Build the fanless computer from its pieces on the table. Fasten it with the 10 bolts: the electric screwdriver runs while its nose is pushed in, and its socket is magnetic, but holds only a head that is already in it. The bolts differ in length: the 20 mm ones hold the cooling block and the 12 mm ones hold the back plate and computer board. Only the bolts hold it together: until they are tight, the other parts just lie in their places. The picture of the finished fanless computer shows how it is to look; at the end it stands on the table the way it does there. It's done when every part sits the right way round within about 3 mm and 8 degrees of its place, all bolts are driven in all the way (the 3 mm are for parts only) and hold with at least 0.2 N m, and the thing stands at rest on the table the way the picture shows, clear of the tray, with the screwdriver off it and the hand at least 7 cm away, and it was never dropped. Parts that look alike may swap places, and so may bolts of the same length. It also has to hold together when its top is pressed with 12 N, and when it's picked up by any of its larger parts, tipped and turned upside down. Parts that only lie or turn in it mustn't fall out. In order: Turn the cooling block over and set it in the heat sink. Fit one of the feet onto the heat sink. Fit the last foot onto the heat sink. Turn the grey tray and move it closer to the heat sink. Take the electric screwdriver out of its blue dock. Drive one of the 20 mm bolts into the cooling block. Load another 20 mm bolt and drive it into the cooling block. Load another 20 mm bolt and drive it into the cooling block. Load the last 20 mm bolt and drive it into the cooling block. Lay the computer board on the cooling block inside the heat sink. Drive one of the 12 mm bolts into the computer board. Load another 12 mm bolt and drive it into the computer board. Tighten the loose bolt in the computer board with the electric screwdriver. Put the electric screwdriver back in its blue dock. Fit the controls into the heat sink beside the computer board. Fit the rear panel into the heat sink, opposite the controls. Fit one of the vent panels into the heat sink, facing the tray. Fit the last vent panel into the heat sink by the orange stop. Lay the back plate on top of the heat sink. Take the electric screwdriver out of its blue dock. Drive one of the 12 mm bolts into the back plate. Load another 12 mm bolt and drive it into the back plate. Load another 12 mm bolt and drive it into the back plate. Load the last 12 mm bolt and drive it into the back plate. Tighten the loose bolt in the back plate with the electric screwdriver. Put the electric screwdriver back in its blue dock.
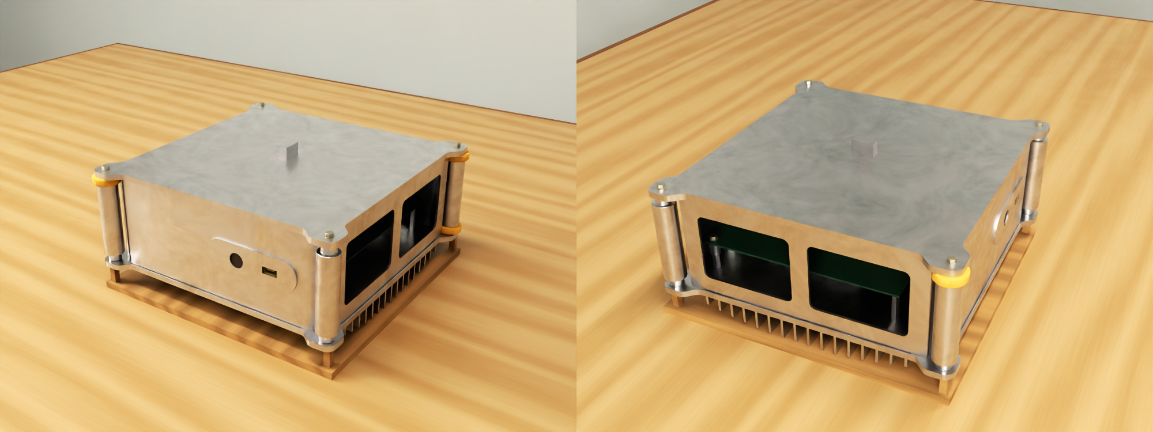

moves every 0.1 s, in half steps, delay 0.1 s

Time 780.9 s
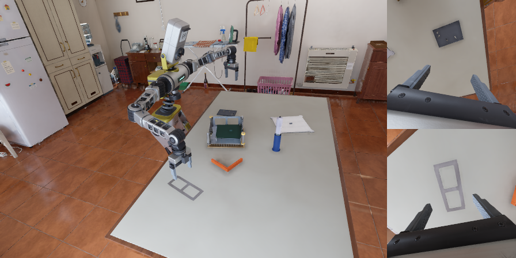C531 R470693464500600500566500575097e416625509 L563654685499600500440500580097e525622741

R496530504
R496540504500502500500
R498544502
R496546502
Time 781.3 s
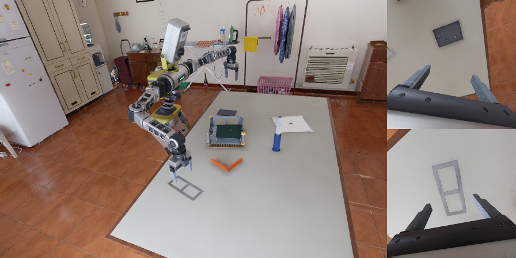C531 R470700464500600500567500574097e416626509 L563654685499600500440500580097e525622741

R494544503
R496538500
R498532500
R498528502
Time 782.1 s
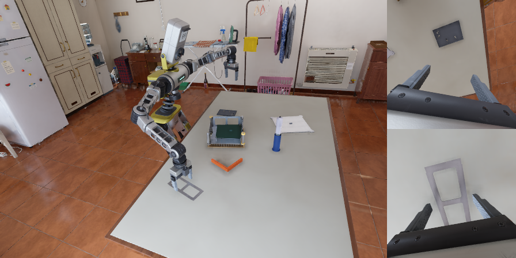C531 R469714465500600500567500574097e420629508 L563654685499600500440500580097e525622741

R500518500
R500514500
R498510500
R498506500
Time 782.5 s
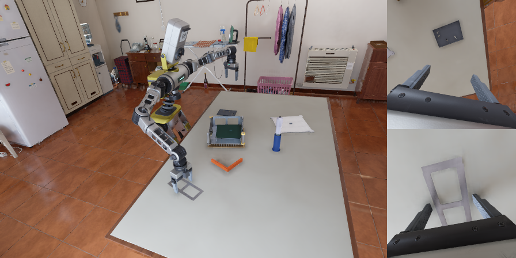C531 R469718465500600500567500574097e421630508 L563654685499600500440500580097e525622741

R500506500
hold
hold
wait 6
R500502500500500500473
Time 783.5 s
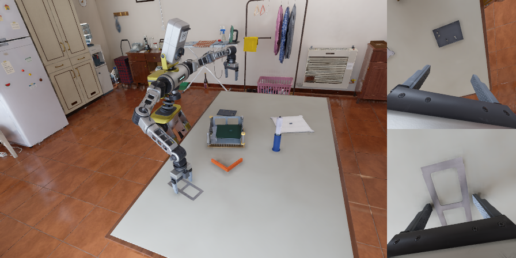C531 R469719465500600500567500574097e421630508 L563654685499600500440500580097e525622741

hold
hold
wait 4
R500494500
R500484500
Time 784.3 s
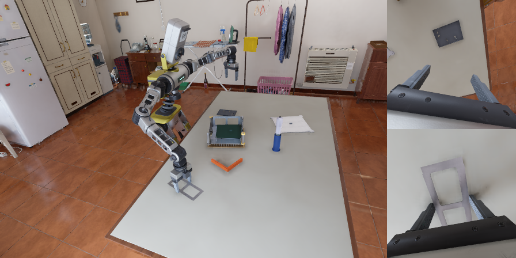C531 R469719465500600500567500574081e421630508 L563654685499600500440500580097e525622741

R500472500
R498464500
R500468500
R500478500
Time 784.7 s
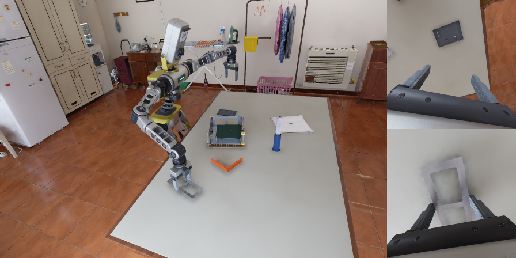C531 R468713465500600500567500574081e419629509 L563654685499600500440500580097e525622741

R500488500
hold
hold
hold
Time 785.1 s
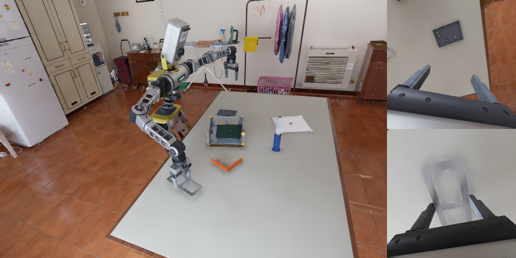C531 R468710465500600500567500574081e418628509 L563654685499600500440500580097e525622741

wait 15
R503486506 L497500492
R507462515 L490500477
R515446535 L482500455
R526452562 L474500432
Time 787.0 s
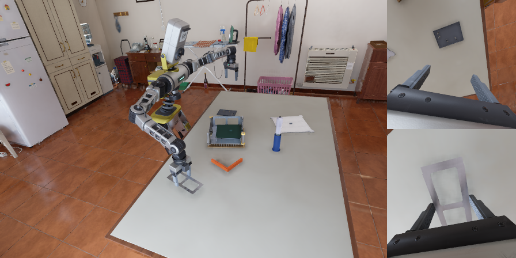C531 R469707467500600500567500574081e416627509 L562654683499600500440500580097e526622740

R538460581 L469498423
R543464590 L469498423
R543464590 L474500436
R543464590 L480502456
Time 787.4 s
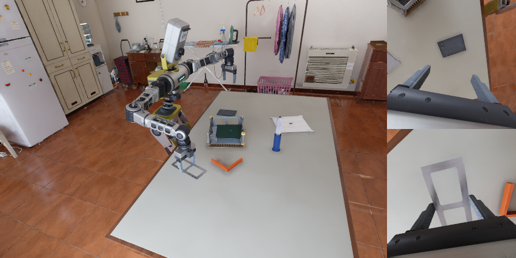C531 R476697482500600499567500574081e412625510 L556653667500600501440499580097e534622731

R543464590 L488502475
R543464590 L495502488
R541466591
R543466592e537494491 L500500500
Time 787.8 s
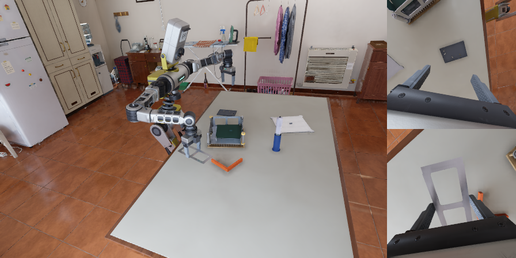C531 R485689502500600499567500574081e414625510 L554654661500600500440499580097e538622727

R543466594
R543466594
R541468593e562494492
R541466591 Le500500500
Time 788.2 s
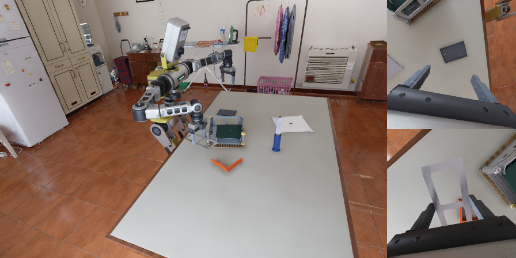C531 R494682522500600500567500574081e424624508 L553654661500600500440500580097e538621727

R540468589e574488497
R538468585
R533470571
R523480550
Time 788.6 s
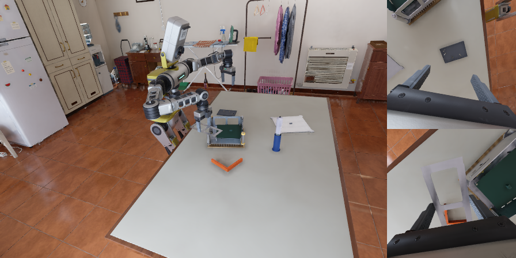C531 R503675541500600500567500574081e440622507 L554654661500600500440500580097e538621727

R515488529e529490505
R505496512 Le500504498
hold
hold
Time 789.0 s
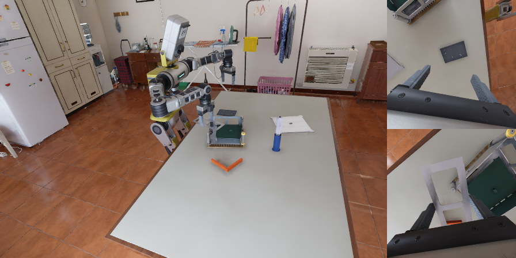C531 R507671549500600500567500574081e447621508 L554653661500600500440500580097e538620727

hold
hold
hold
hold
R500510500 L500510500
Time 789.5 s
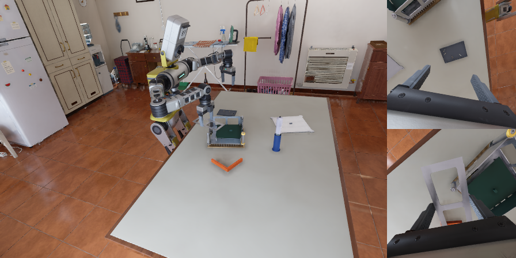C531 R506672549500600500567500574081e447621508 L554654661500600500440500580097e538621727

R500526500e500526500 L500526500e500526500
R500540500e500544500 L500542500e500546500
R502546500e502550500 L500546500e502550498
R500540500e502542500 L500540500e502542500
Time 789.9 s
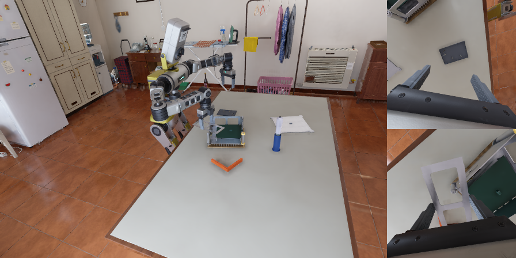C531 R506678549500600500567500574081e447626508 L554660661500600500440500580097e538627727

R500528500 L500528500
R500512500
hold
hold
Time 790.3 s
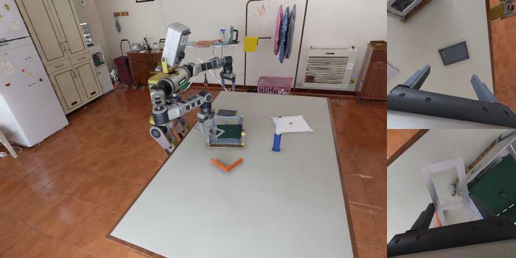C531 R506683549500600500567500574081e447632508 L554665661500600500440500580097e538632727

hold
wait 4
R498500498 L500500498 B499500495
R491500493500502500500 L503500490500502500500 B496500484
R479500486500506500500 L504500474500508500500 B492500469
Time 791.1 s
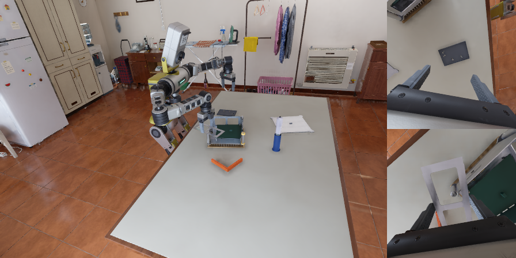C531 R506683548500600500567500574081e446632508 L554665660499600500440500580097e538632727

R466500479500510500500 L504500459500510500500 B488500455
R460500478500512500500 L504500453500512500500 B486501444
R460500482500512500500 L500500456500512498500 B484501435
R467500487500510500500 L499500464500510498500 B482501429
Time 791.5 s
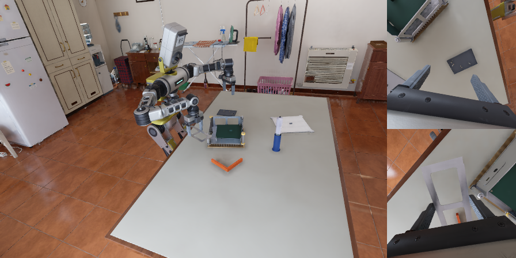C531 R484683540500600500580500560081e418632511 L552665641499600500456499590097e548633709

R473498490500506500500 L497498472500506500500 B481501427
R484498496500504500500 L497498484500504500500 B482502428
B483502432
R506500501 L503502506500498500500 B485501438
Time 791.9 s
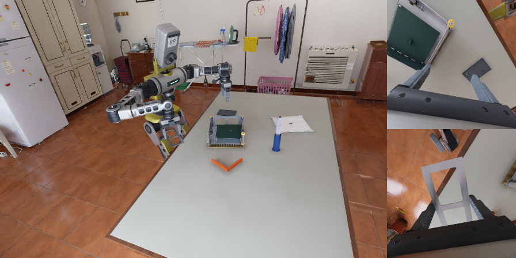C531 R449683537500600500593500536081e378631526 L542665615500600501482499598097e555633682

R516500501500496502500 L505502516500496500500 B487500448
R526500502500492500500 L510500523500494500500 B490500460
R536500503500490500500 L515500535500490500500 B494500474
R544500502500490500500 L518500543500488500500 B498500489
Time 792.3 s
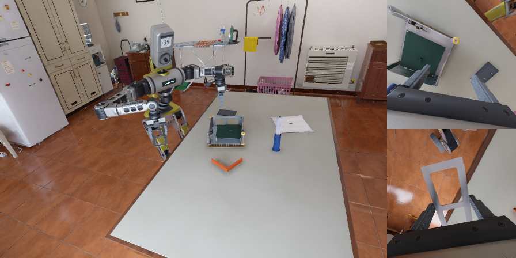C531 R430683540500600500597500524081e359632539 L533665605500600501496499600097e555633670

R548500502500488500500 L518502543500488500500
R540500502500490500500 L515502537500490500500
R524500502500494500500 L508500525500494500500
hold
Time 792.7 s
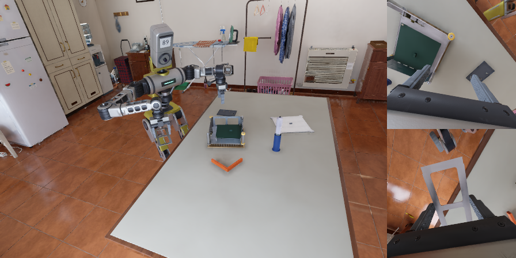C531 R437683541500600500596500529081e366632536 L535665613500600501489499599097e555633678

R502500500 L500500502
hold
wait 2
R502500500 L500500502
R500500500 L500500500
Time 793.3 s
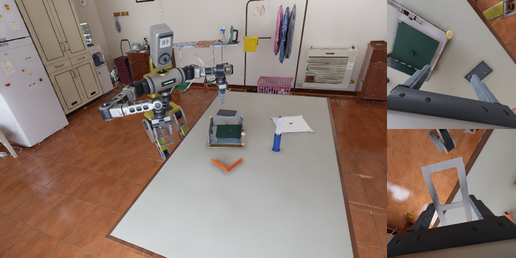C531 R439683541500600500595500530081e367633535 L536665614500600501488499599097e555633679

hold
hold
hold
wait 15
R507496505506498495500 L493496493500502500495
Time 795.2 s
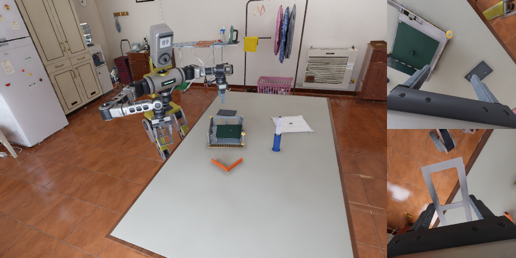C531 R439683541500600500595500530081e367633535 L536665614500600501488499599097e555633679

R521492512515492491500 L482492482500508500500e502486478
R538486523526486481500 L467484467500514500489e502470460
R555480535537480470500e506514497 L453476450500522500500e501454442
R566478544545476462500 L444472439500526500489e495450426
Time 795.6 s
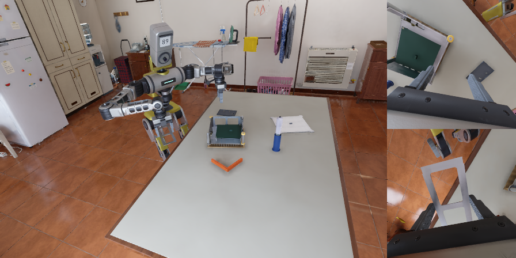C531 R443682543507599511593490535081e367632535 L532663610500600501494499600082e556629674

R571474546548474455500 L442466435500526500500e489448421
R573468545548474451500 L440464435500528500489
R573468545546478450500 L438468435500528500500e476456420
R572468543543480448500 L438470435500528502488e469454425
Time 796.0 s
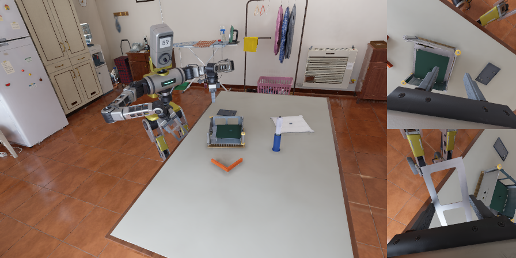C531 R458676553530583547576449541081e370638535 L520656597501600501514499599060e553619657

R570464542543482446500 L440464433498528502500
R570462540541484444500 L440466435498528500489
R570464538541488444500 L438468435500528500500e451458430
R566464536539492444500 L442470437500526500491
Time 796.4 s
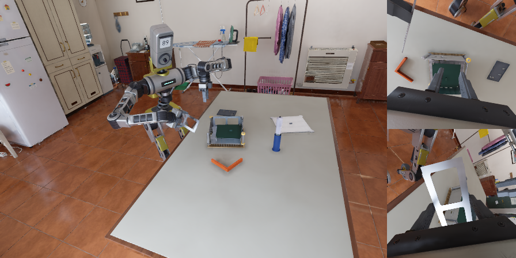C531 R473669562548547574543414527081e376649535 L506649582500600501534499594037e546611640

R557466533533494449500 L448472441498524500500
R547472526526498457500 L457480452498520500497
R532480519519500470500 L469486467498514500500
R517488510510500483500 L482502482500508500500e484494483
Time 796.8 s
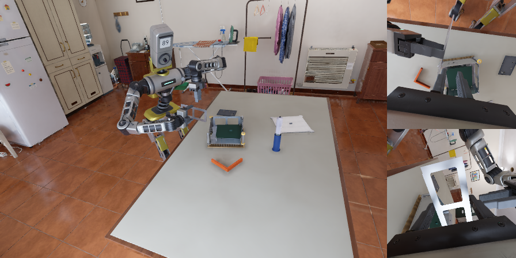C531 R486661569554508584507400505081e386663539 L495644570500600501551499586025e535605627

L493522493
R502500502 L500538498
L502546500
L502542500
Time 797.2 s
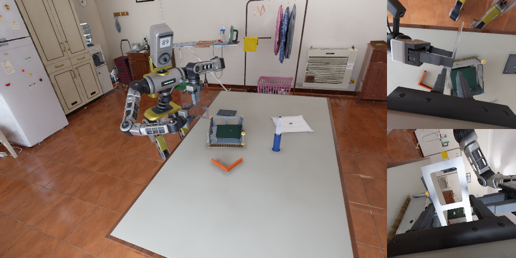C531 R488660570555500584499400500081e388665541 L493647567500600501554499584025e533606624

L498534500
L498522498
L500510498
L500502500500500500476
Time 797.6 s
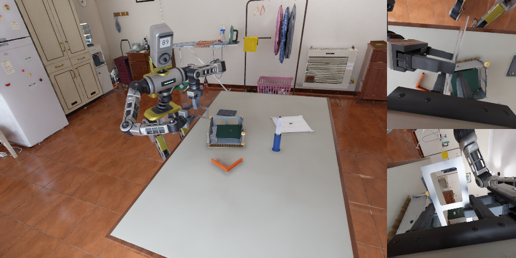C531 R488660571555500584499400500081e388665541 L493655567500600501554499584025e535609624

R500500500502500500500
hold
hold
hold
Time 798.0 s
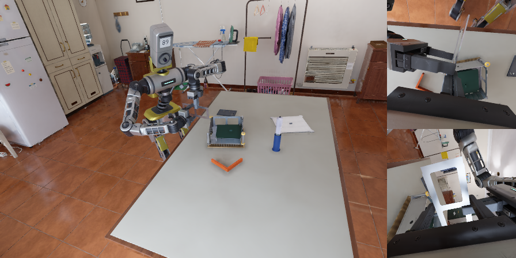C531 R488660571554499584499400499081e388666541 L493655567500600501554499584001e535610624

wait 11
R500500498500500500516
hold
hold
hold
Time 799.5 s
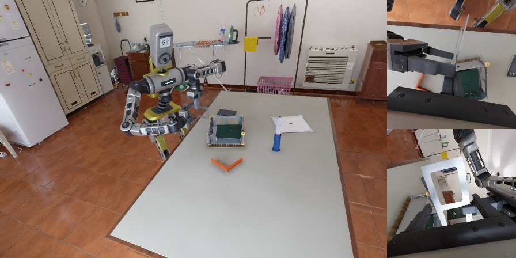C531 R488660570554499584499400499097e388666541 L493655567500600501554499584001e535610624

hold
R498500498
R495500492
R491500485
R486500477
R481500470 L515504493500496500500
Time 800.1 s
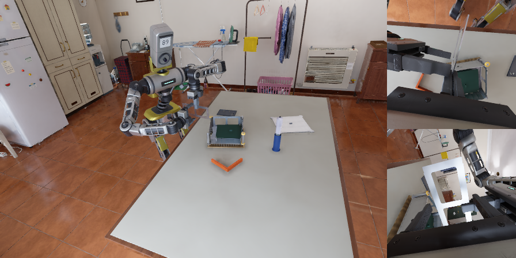C531 R487660568554499584499400499097e387665541 L493655567500600501553499584001e535610624

R477500464 L535510483500492500500
R472498458498500500500 L556520471500486502500
R468496455494500499500 L571526461500480500500
R457498452475498494500 L582528456500478500500
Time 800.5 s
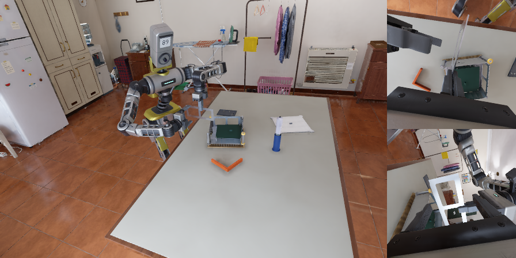C531 R481660560555500584499400500097e384664540 L501658563499600501547499588001e536611625

R447498453455496488500 L586528452498476500500
R449498467438492484500 L588528452498476500500
R454498484430488482500 L586530452500476498500
R459498490426482483500 L582530454500478498500
